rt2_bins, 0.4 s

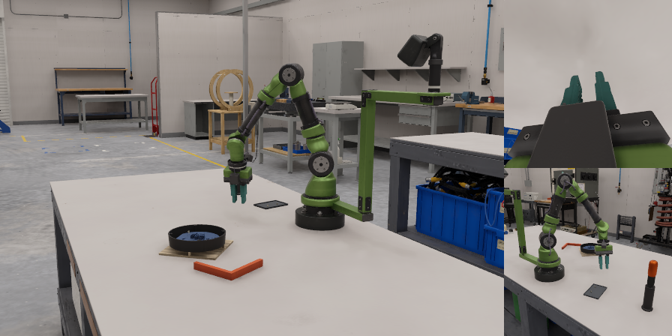R 204 -235 58, -12 -17 -98, 76 -65 2, 24. Camera 932 1552 513, -39 -90 -17, -92 40 0

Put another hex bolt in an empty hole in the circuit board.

0 60 101 123 122 137 136 190
